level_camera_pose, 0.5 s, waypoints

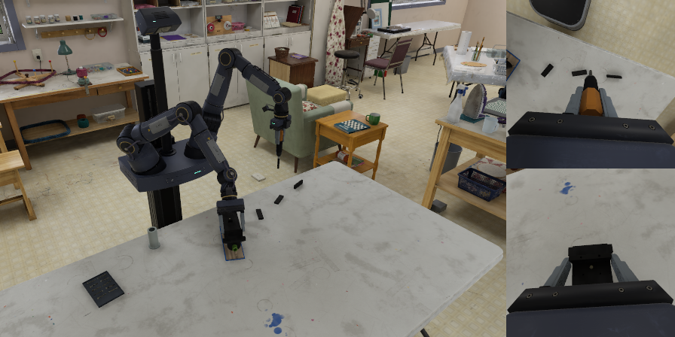R -72 972 1201, 13 71 -69, -98 0 -19, 73. L 137 779 1642, 0 100 1, 63 0 77, 28. Base. Camera 1081, 1 50 87, 100 -1 0
R482743550513571431402500481073 L534695661500600501563500577028 B500500500

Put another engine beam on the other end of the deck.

R482743550513571431402500481086 L534694661500600501563500577000
